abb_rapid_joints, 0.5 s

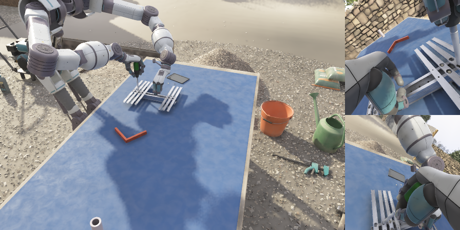R joints 102 53 -105 131 37 -36 45, 542 -17 165, 12 16 -98, 56 81 20, 21, tips 21 36 153, 34 76 154, 9 77 154. L joints 94 33 -99 86 114 -38 -57, 695 -33 45, 0 -13 -99, -1 99 -13, 0, tips 24 -44 133, 27 -72 136, 9 -54 93. Torso joints 488. Base. Camera 1231 -1426 968, -24 77 -59, 95 31 2
T_ROB_R: MoveAbsJ [101.9,53.3,-104.7,130.8,36.8,-36.3,44.9], vmax, fine, tool0;
T_ROB_R: g_MoveTo 20.5;
T_ROB_R: Set_thumb [21.1,35.7,153.0];
T_ROB_R: Set_index [33.8,75.9,154.5];
T_ROB_R: Set_middle [9.0,77.3,154.2];
T_ROB_L: MoveAbsJ [94.3,32.6,-98.9,85.7,114.5,-37.7,-56.8], vmax, fine, tool0;
T_ROB_L: g_MoveTo 0.0;
T_ROB_L: Set_thumb [24.3,-44.2,133.0];
T_ROB_L: Set_index [27.2,-72.0,135.6];
T_ROB_L: Set_middle [8.8,-54.1,92.8];
Set_torso [487.9];
Set_base [0.0,0.0,0.0];

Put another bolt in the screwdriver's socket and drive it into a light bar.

T_ROB_R: MoveAbsJ [101.7,53.2,-104.6,130.7,36.7,-36.3,44.9], vmax, fine, tool0;
T_ROB_R: g_MoveTo 5.6;
T_ROB_R: Set_thumb [24.7,63.7,143.9];
T_ROB_R: Set_index [31.2,61.4,149.5];
T_ROB_R: Set_middle [8.4,66.2,149.3];
T_ROB_L: Set_thumb [24.3,-44.6,132.7];
T_ROB_L: Set_index [27.2,-71.5,135.3];
T_ROB_L: Set_middle [8.8,-54.2,92.9];
